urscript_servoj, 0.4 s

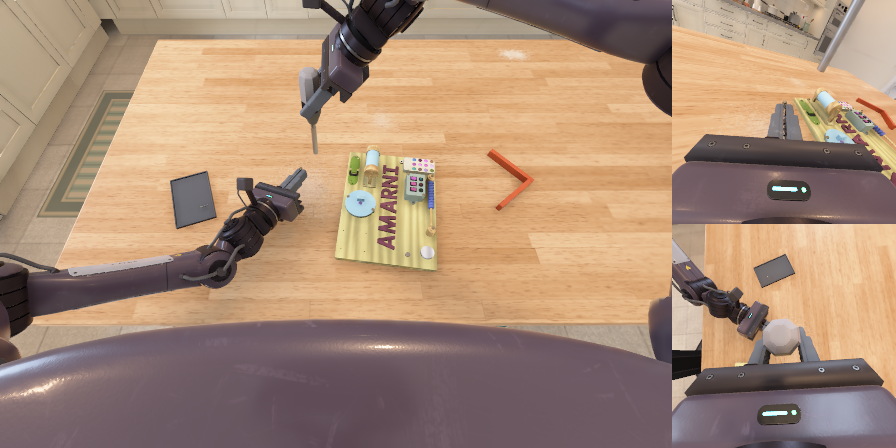R joints 99 24 -96 79 -56 27 66, 566 49 269, 0 60 -80, 100 0 0, 34. L joints 37 48 -93 97 40 -9 -112, 552 84 74, 86 -49 -16, -45 -86 25, 2. Torso joints 716. Base. Head 0 62. Camera 121 1 647, 47 0 -89, 0 -100 0
servoj([1.7331, 0.4141, -1.6734, 1.3845, -0.9722, 0.4727, 1.1513]) # right
rq_move(176) # right
servoj([0.6459, 0.8312, -1.6182, 1.6905, 0.6925, -0.1599, -1.9626]) # left
rq_move(251) # left
set_torso([0.716])
set_base([0.000, 0.000, 0.0000])
set_head([-0.0012, 1.0823])

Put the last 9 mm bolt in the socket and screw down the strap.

servoj([1.7340, 0.4156, -1.6724, 1.3863, -0.9724, 0.4731, 1.1520]) # right
rq_move(255) # right
servoj([0.6097, 0.6950, -1.6672, 1.5634, 0.8919, -0.0471, -2.2504]) # left
rq_move(254) # left
set_base([0.000, 0.000, 0.0003])
set_head([-0.0005, 1.0795])
